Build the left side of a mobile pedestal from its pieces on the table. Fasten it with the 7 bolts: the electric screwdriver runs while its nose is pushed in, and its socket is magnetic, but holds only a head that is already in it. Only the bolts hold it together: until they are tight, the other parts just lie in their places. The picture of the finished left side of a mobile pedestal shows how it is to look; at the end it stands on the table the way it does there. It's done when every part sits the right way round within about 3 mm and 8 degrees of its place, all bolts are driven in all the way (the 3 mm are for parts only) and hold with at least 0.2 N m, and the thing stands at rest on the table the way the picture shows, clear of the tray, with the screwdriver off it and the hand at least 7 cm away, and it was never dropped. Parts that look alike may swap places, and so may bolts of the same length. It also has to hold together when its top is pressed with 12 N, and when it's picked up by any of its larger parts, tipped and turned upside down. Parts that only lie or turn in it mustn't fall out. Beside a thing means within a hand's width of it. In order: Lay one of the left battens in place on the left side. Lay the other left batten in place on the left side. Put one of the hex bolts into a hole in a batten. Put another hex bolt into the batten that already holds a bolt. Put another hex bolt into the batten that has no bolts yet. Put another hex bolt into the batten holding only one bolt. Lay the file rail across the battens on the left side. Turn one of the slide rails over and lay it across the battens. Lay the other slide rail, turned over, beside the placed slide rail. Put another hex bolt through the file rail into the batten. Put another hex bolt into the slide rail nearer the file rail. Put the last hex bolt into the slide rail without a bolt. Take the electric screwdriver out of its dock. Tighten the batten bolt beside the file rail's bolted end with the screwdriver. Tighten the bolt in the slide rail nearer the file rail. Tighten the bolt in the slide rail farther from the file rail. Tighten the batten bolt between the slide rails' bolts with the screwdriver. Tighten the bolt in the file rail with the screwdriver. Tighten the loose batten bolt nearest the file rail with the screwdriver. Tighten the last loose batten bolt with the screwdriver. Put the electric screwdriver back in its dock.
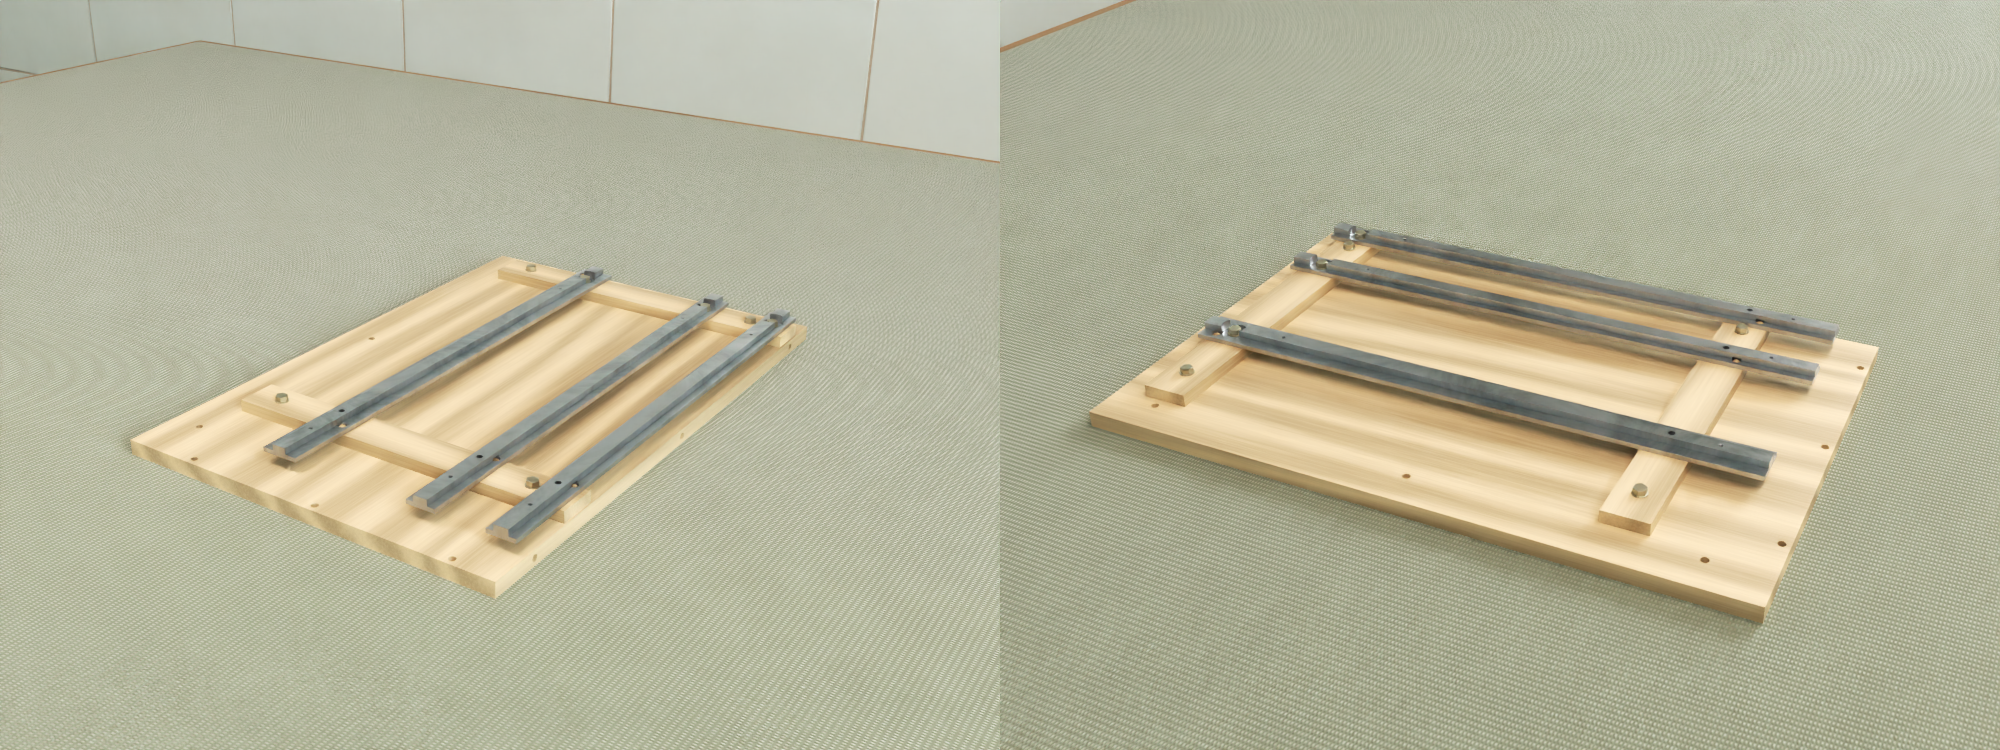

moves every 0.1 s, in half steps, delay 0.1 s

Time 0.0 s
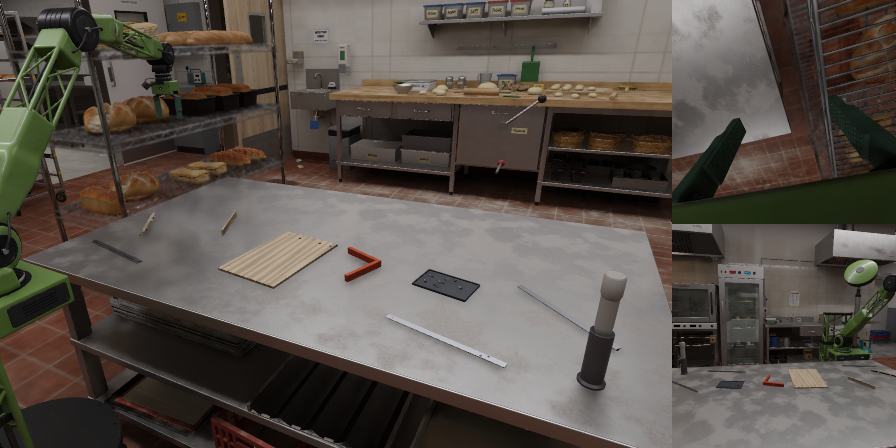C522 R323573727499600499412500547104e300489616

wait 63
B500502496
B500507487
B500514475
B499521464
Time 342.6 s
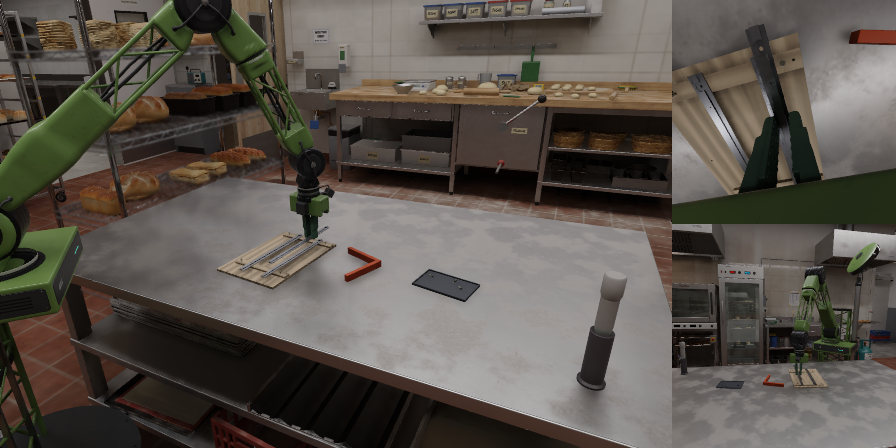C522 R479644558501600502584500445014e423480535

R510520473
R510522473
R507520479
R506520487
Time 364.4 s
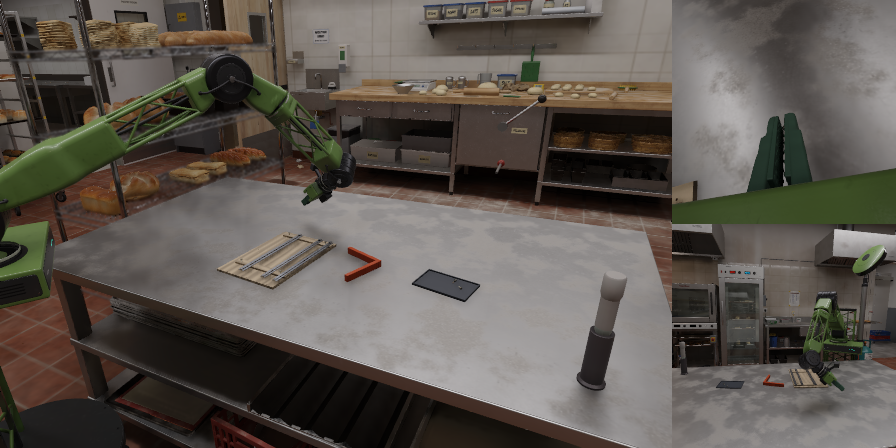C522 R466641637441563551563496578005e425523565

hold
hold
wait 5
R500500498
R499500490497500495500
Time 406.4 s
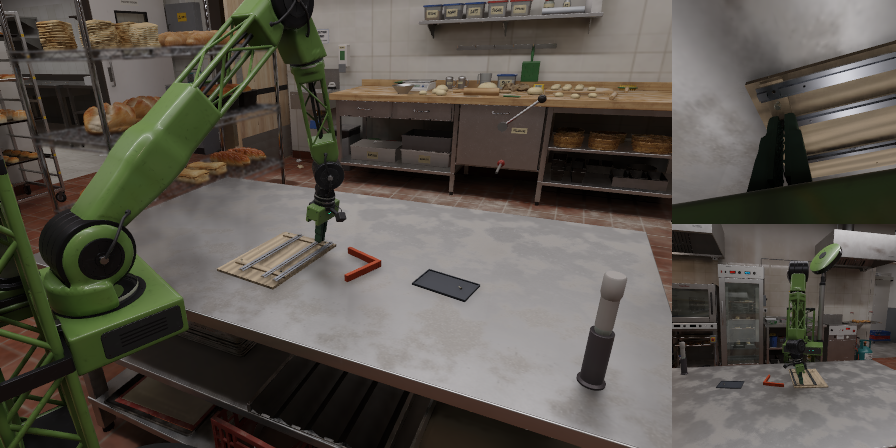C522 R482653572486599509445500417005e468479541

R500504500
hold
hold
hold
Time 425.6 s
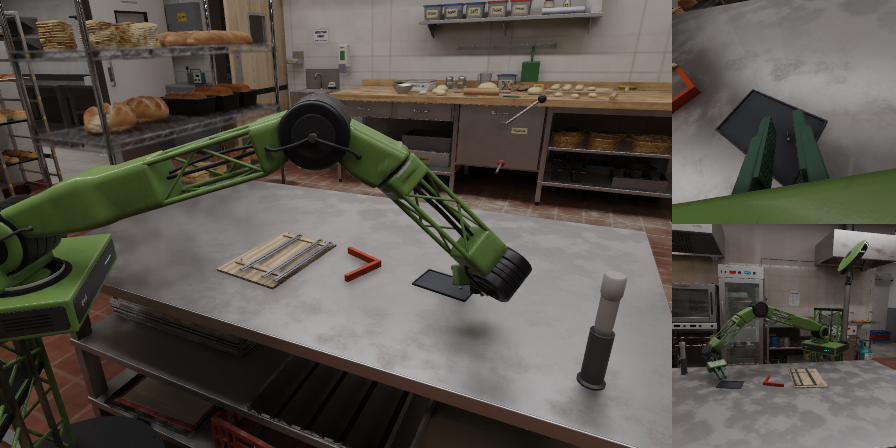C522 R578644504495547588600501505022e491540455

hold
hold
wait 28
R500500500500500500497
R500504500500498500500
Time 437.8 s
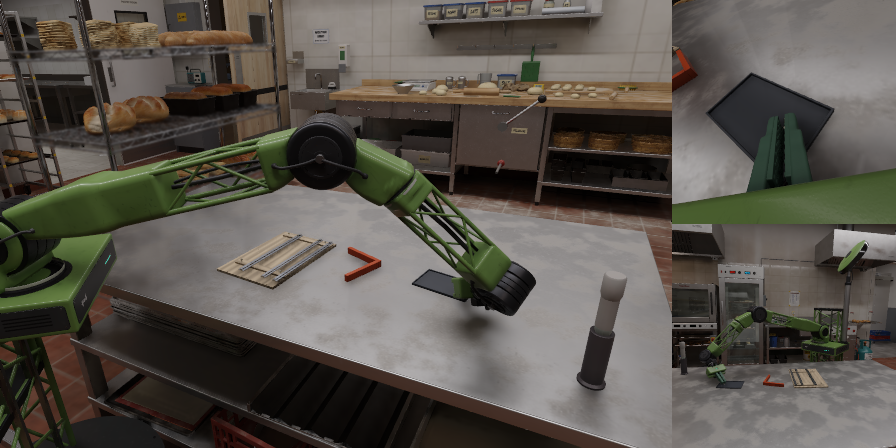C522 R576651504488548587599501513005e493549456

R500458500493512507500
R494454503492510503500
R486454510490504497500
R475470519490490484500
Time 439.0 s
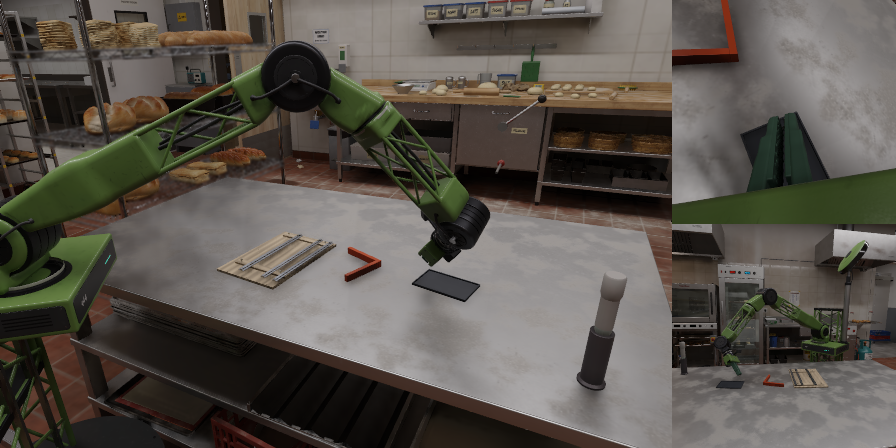C522 R556639520482570569569459560005e482517472

R451498533495448463500
R455498536497446465500
R453498534497446467500
R453498534497446467500
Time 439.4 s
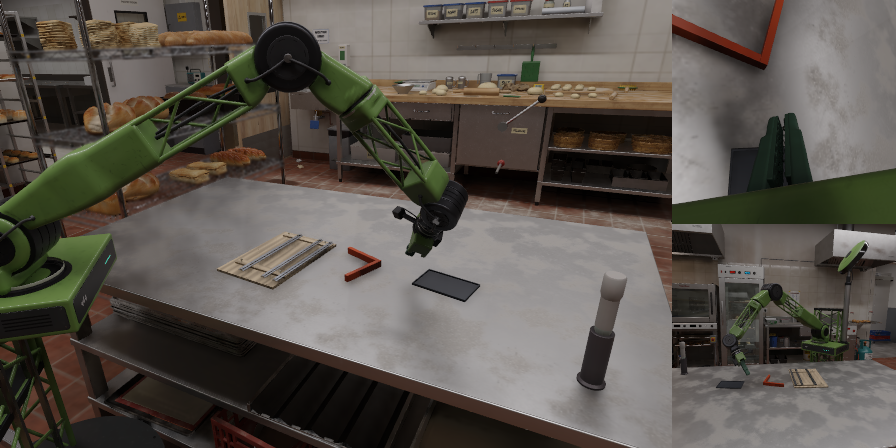C522 R545639528477578558526447581005e477509481

R453498532499444467500
R455500532500444470500
R455498530500444470500
R457498530500442472500
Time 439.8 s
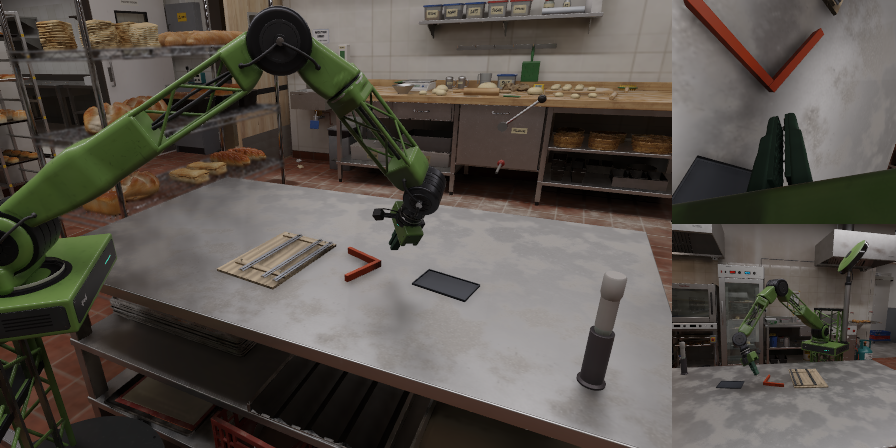C522 R534639535475584547477447582005e472502490

R457500532500442474500
R455500534502442474500
R455498532502442474500
R457496532501440476500
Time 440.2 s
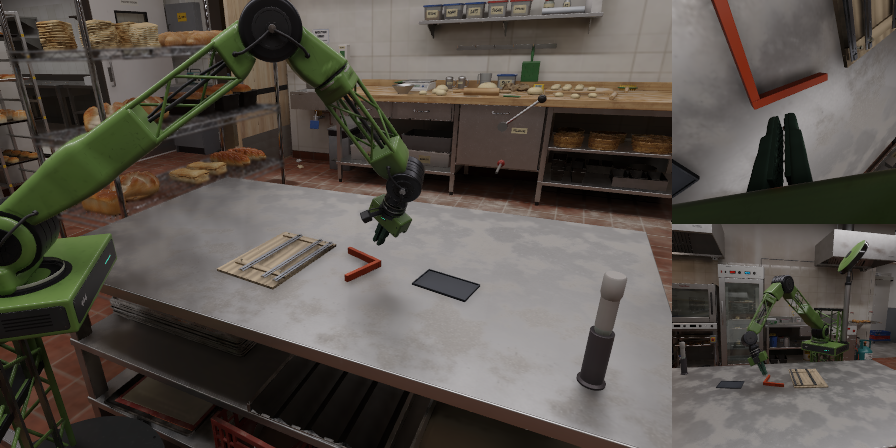C522 R524639542474589537433456560005e466496499

R457498534501440478500
R457498534501440478500
R457498534503440478500
R457498532503440480500
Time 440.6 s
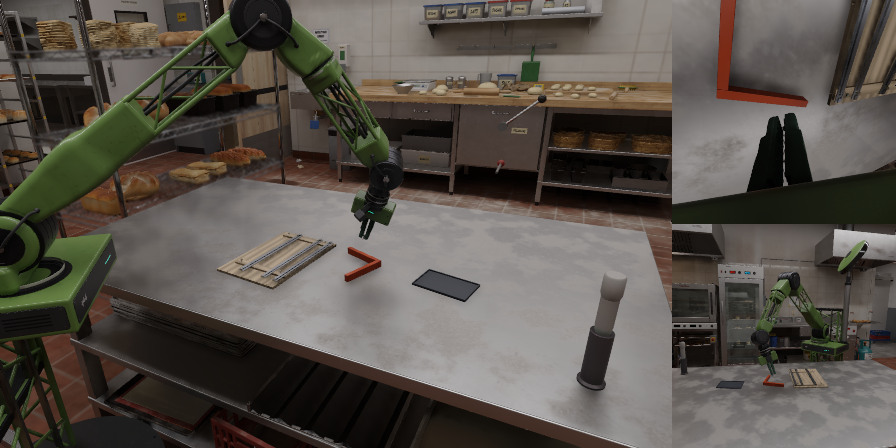C522 R514638549476594526407470522005e460490509

R457498532503440482500
R457498532503438482500
R457496530503438482500
R459496531502440484500
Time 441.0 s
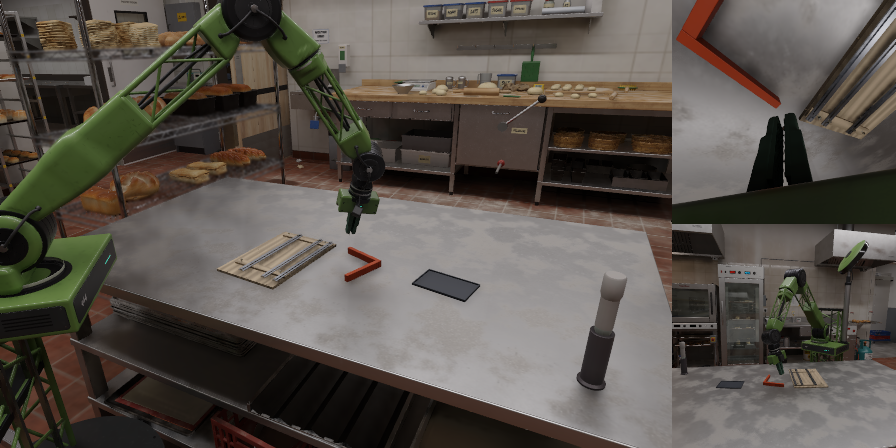C522 R505638556480596518404484475005e453486517

R459496531502440486500
R459500533502438486500
R463502531502442486500
R468508526501452490500
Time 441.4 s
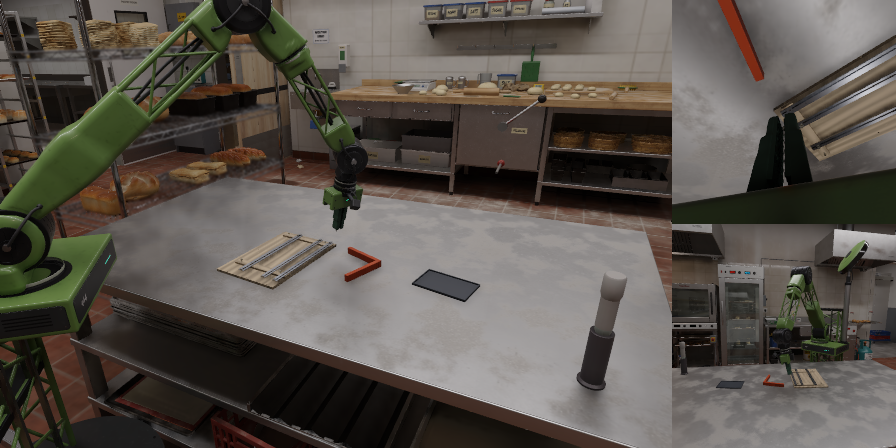C522 R496638563484598511425495433005e446482525

R475516519501462492500
R484526512501476496500
R493528507500488498500
R497524504
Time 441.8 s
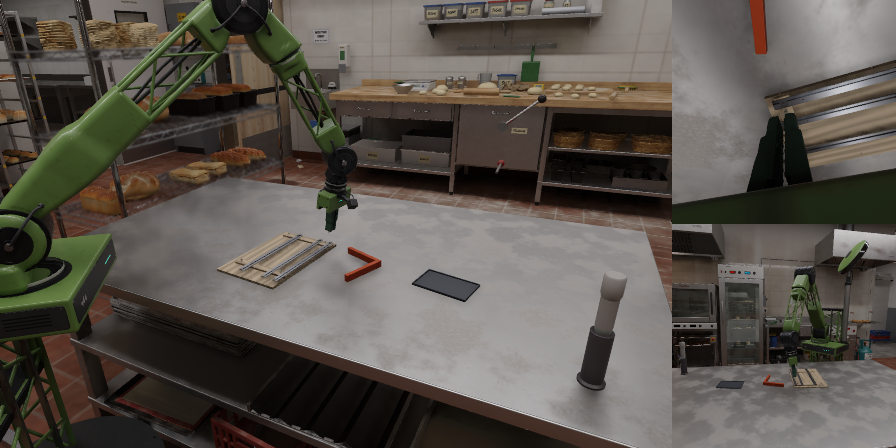C522 R491642567487599508444499417005e444482531

R500514500
hold
R500502500
hold
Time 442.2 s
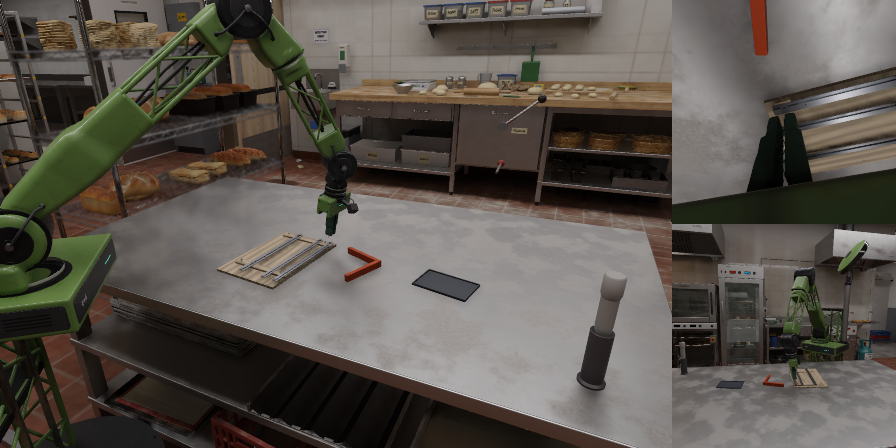C522 R491645567487599508445499417005e445484532

hold
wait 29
R500504500
R500510500
R500514500
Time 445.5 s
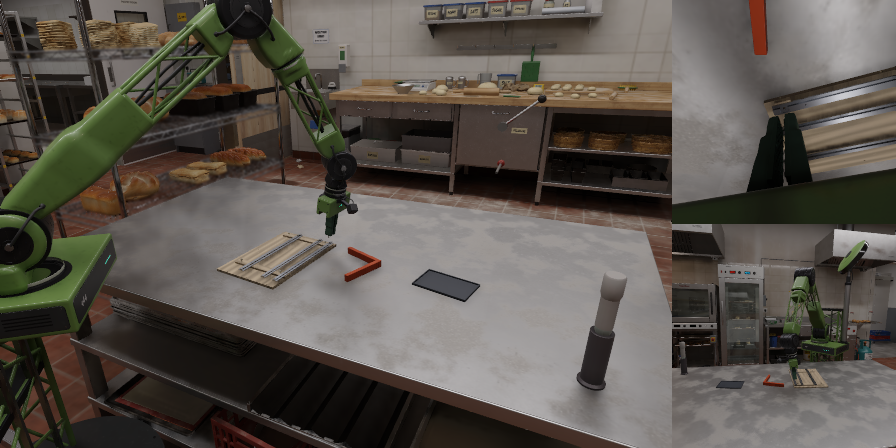C522 R491645567487599508445499417005e445484532

R498518500
R500518500
R502518500
R500512500
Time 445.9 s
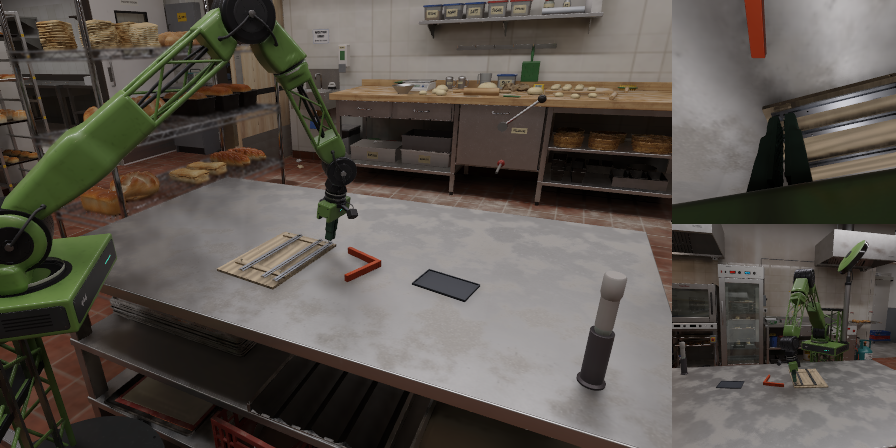C522 R491649567487599508445499417005e447487533

R500508500
R500506500
R500506500
hold
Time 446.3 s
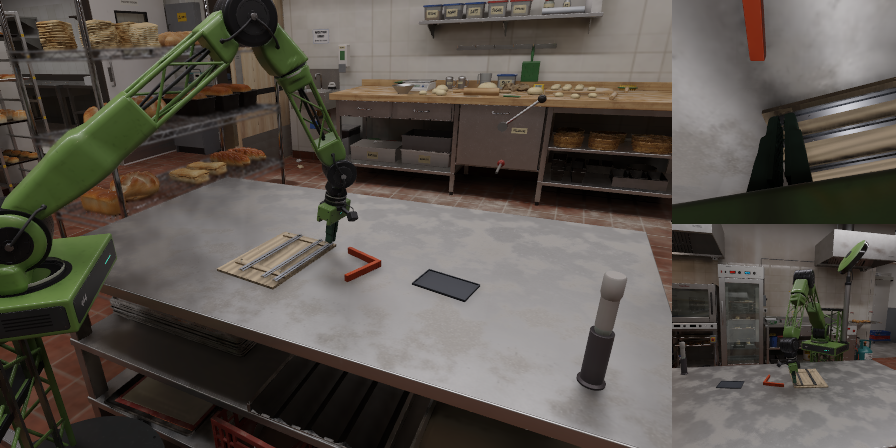C522 R491651567487599508445499417005e448488534

hold
R500500500
hold
hold
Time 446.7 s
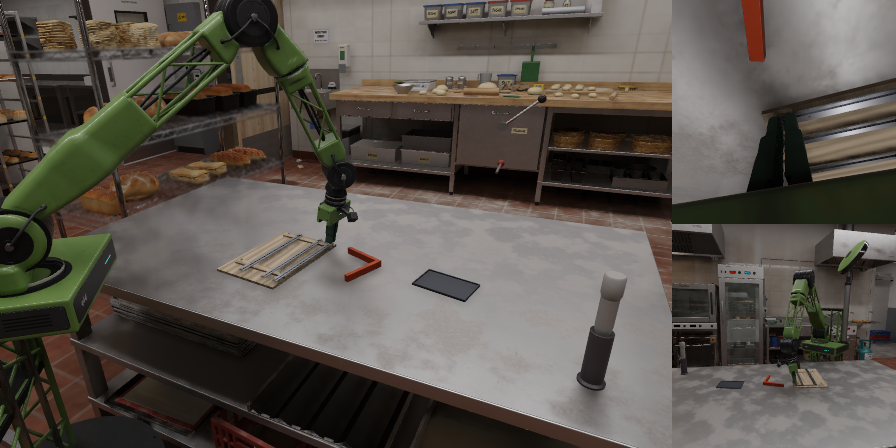C522 R491651567487599508445499417005e448489534

hold
hold
hold
hold
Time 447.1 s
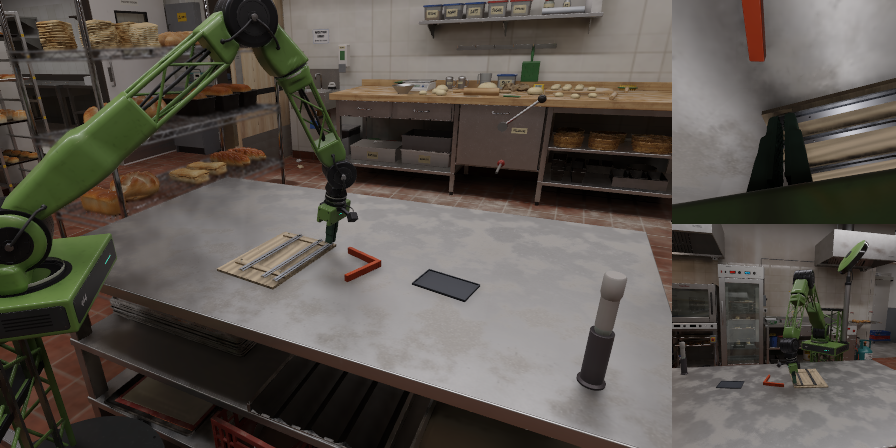C522 R491651567487599508445499417005e448489534

R498502502
hold
R500504500502498500500
R500504500502500502500
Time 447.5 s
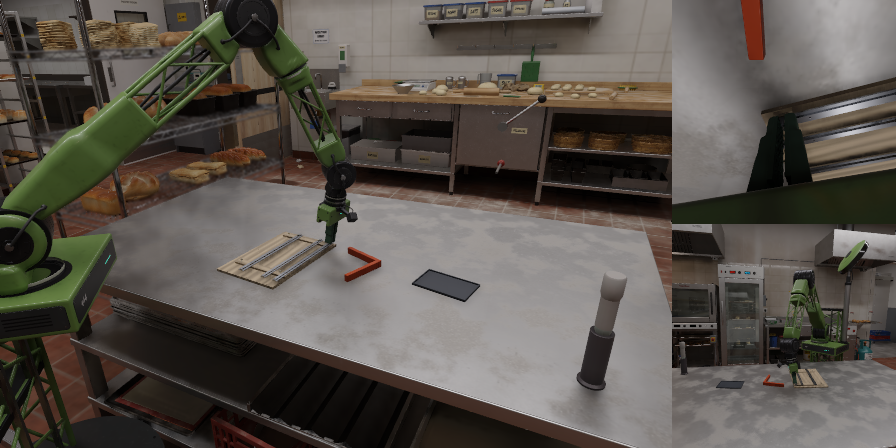C522 R491652567487599508445499416005e448489534

R500502500502500502500
hold
hold
hold
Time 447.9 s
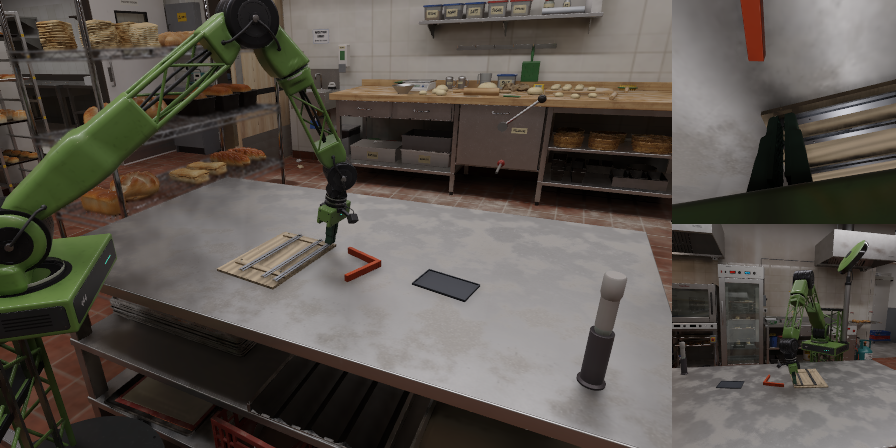C522 R491652567486599509445500416005e449489534

hold
hold
hold
hold
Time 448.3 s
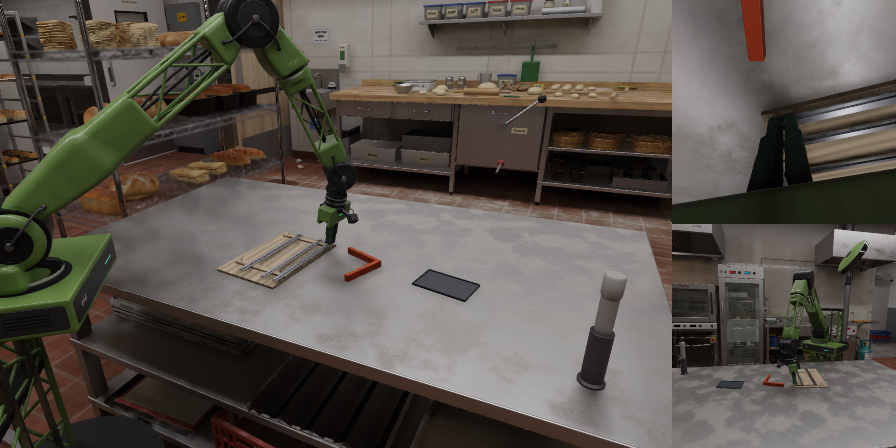C522 R491652567486599509445500416005e449489534

hold
hold
hold
hold
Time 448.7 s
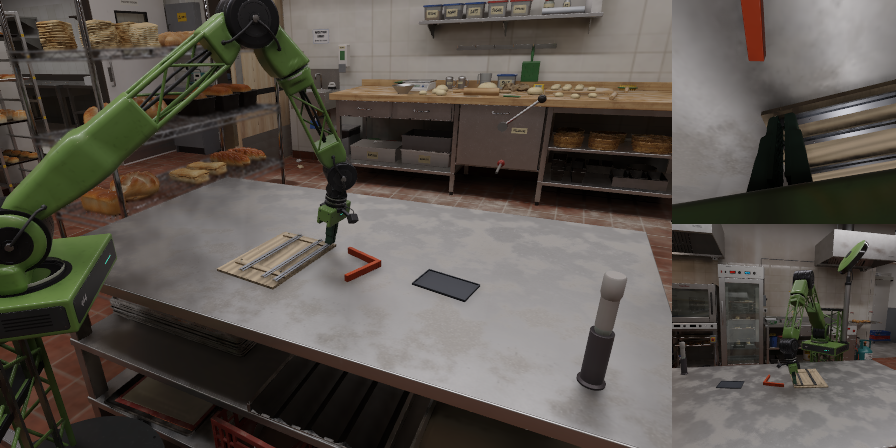C522 R491652567486599509445500416005e449489534

hold
hold
hold
hold
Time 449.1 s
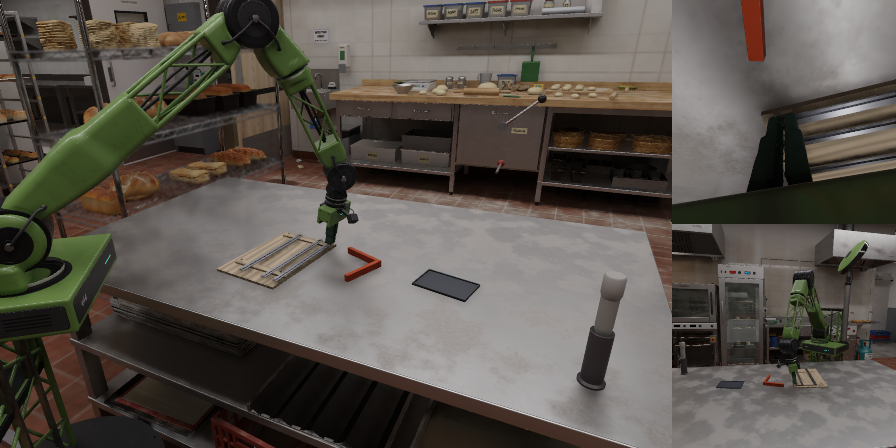C522 R491652567486599509445500416005e449489534

hold
hold
hold
hold
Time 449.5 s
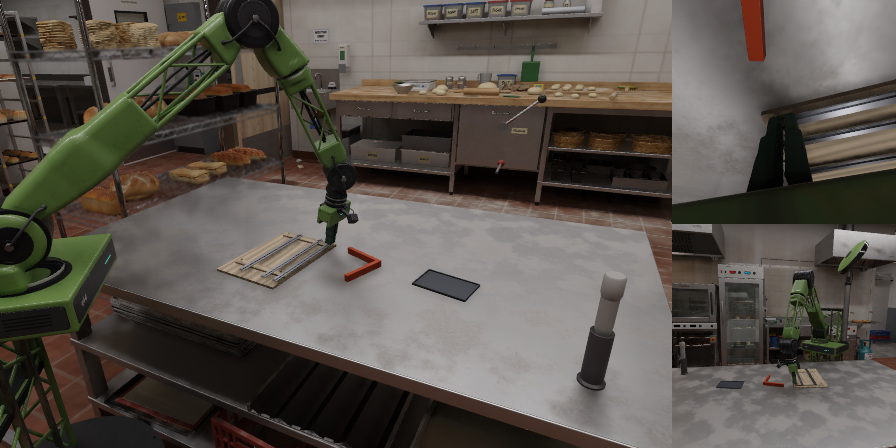C522 R491652567486599509445500416005e449489534

hold
hold
hold
hold
hold
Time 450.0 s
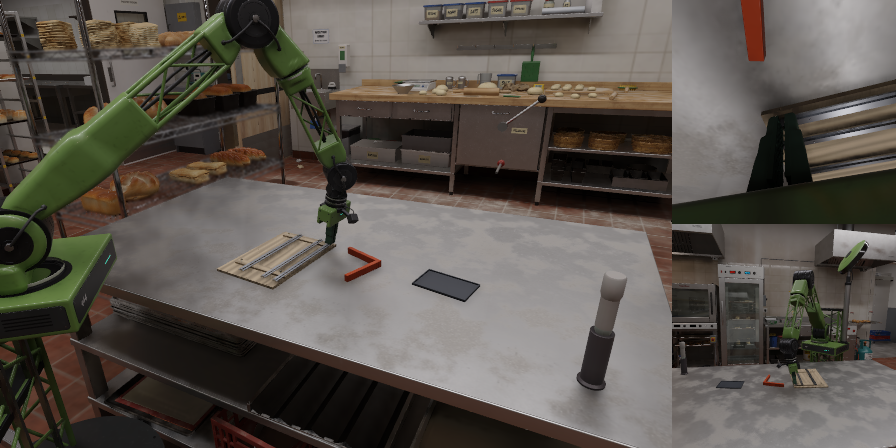C522 R491652567486599509445500416005e449489534

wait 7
R500502500
hold
R502504500
R500506500
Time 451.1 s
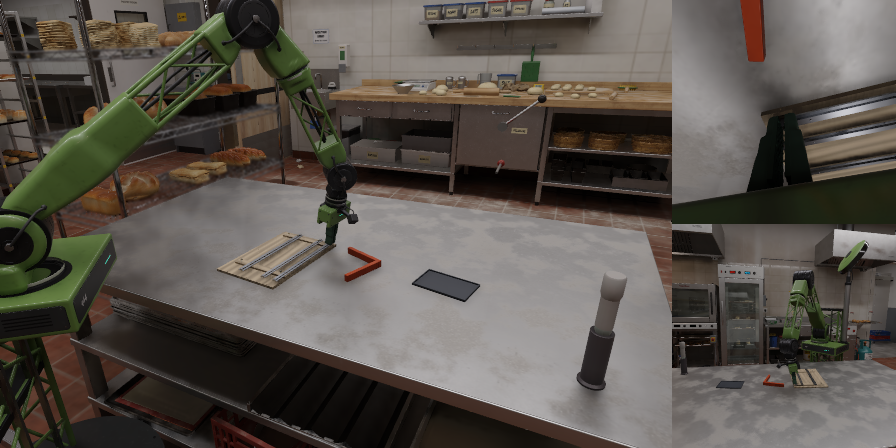C522 R491652567486599509445500416005e449490534

R500506500
R502504500
hold
hold
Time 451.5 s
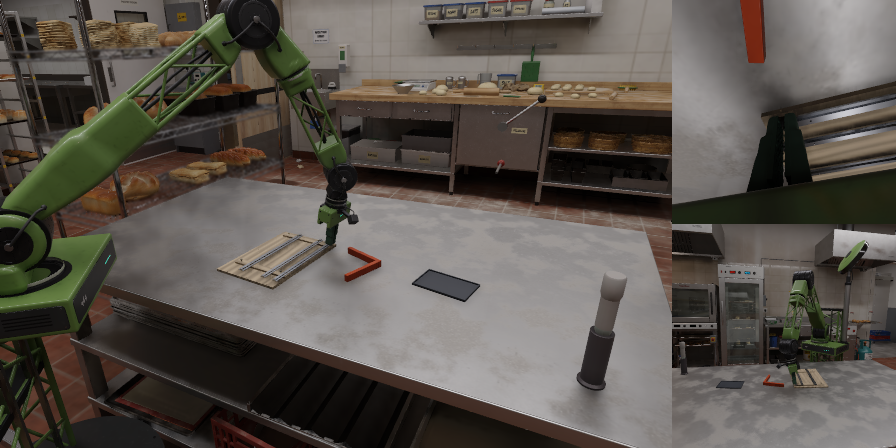C522 R491653567486599509445500416005e449490534

R500506500
hold
R498506502
R498504502
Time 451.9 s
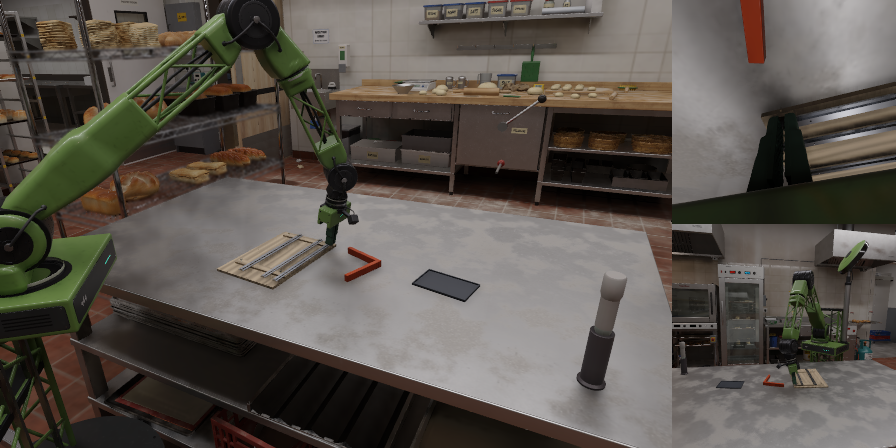C522 R491653567486599509445500416005e449490534

hold
R500504500
hold
hold
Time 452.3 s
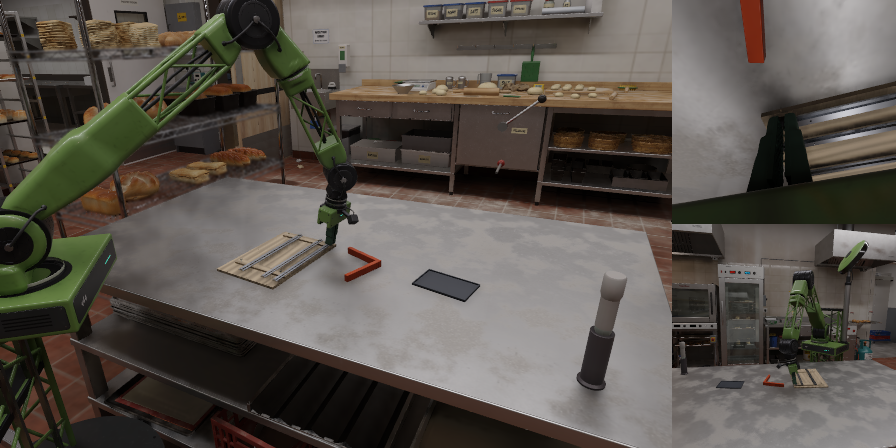C522 R491653567486599509445500416005e449490534

hold
hold
hold
hold
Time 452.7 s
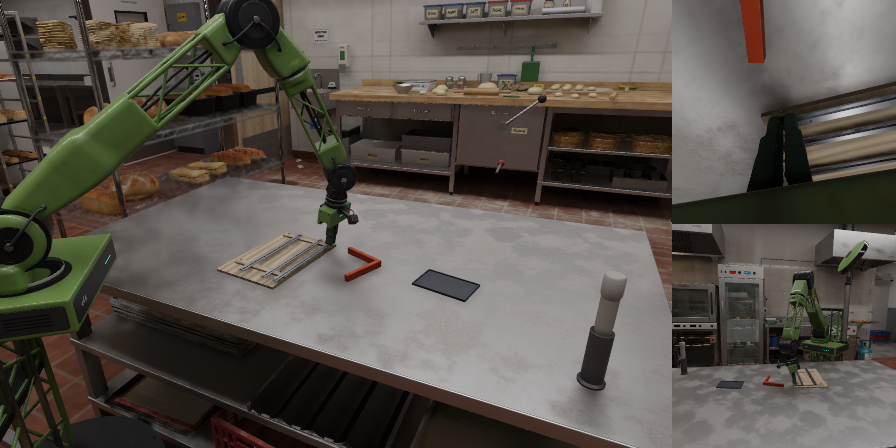C522 R491653567486599509445500416005e449490534

hold
hold
hold
hold
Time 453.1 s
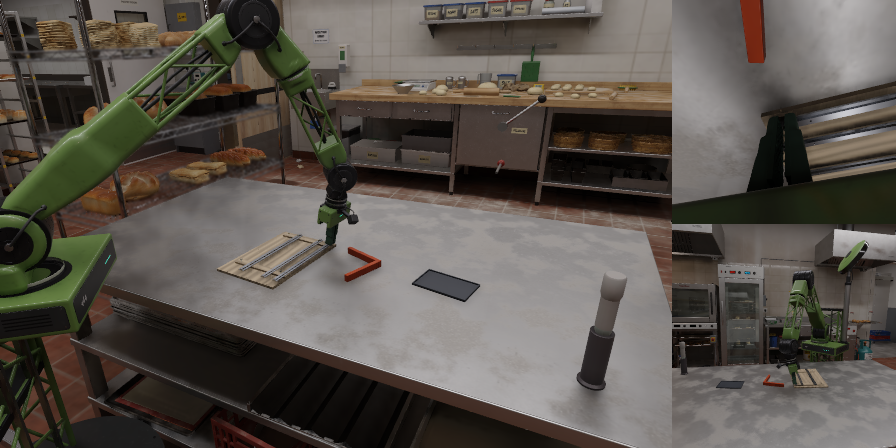C522 R491653567486599509445500416005e449490534

hold
hold
hold
hold
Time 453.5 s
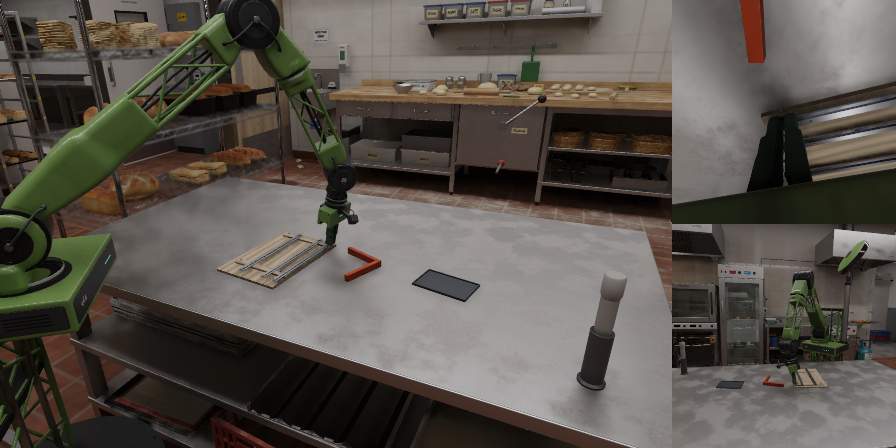C522 R491653567486599509445500416005e449490534

hold
hold
hold
hold
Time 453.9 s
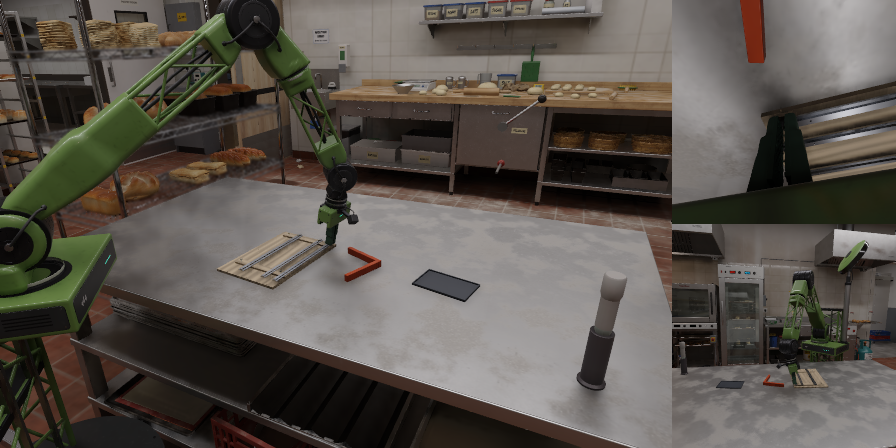C522 R491653567486599509445500416005e449490534

hold
hold
hold
hold
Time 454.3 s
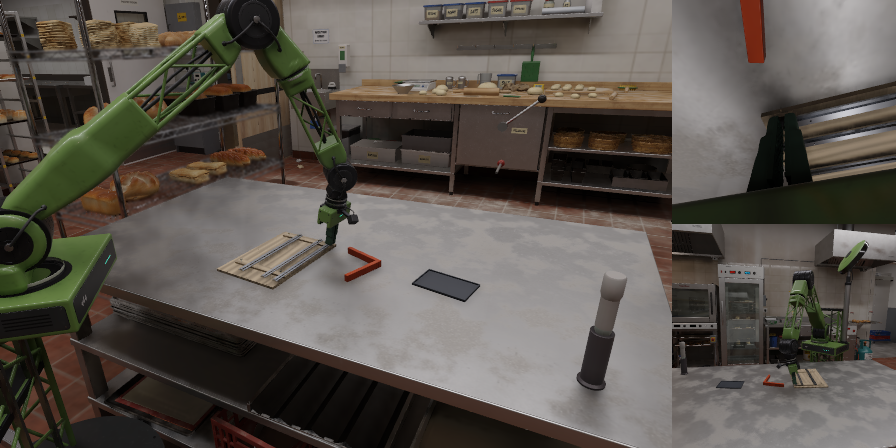C522 R491653567486599509445500416005e449490534

hold
hold
hold
hold
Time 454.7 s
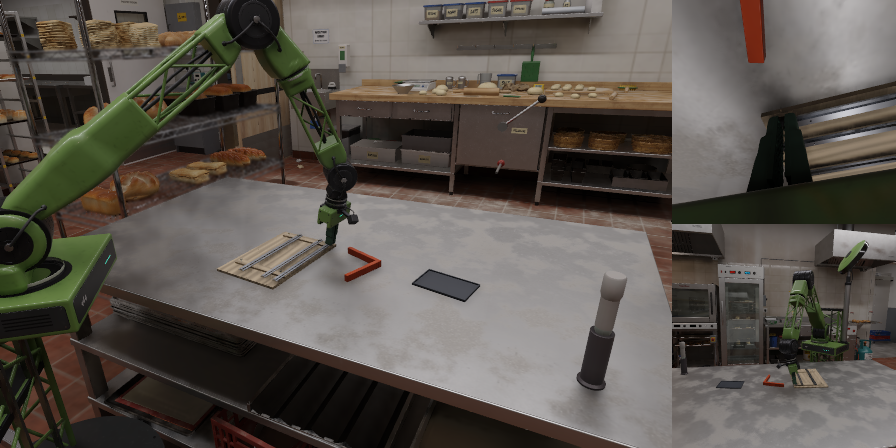C522 R491653567486599509445500416005e449490534

hold
hold
hold
hold
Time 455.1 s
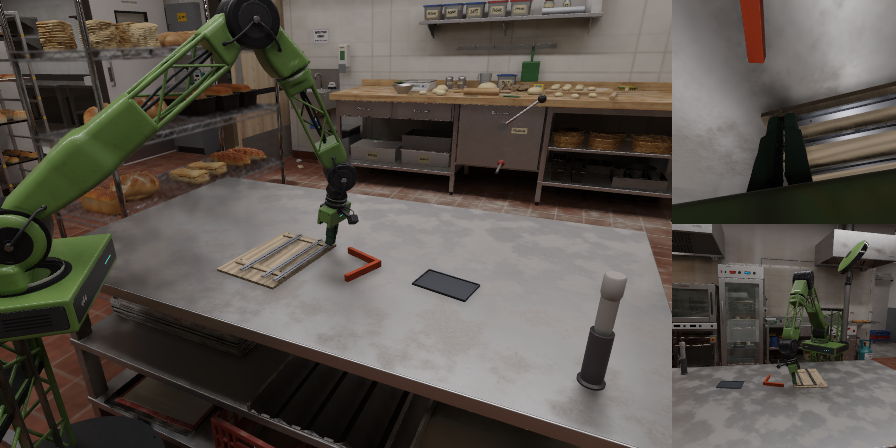C522 R491653567486599509445500416005e449490534

hold
hold
hold
hold
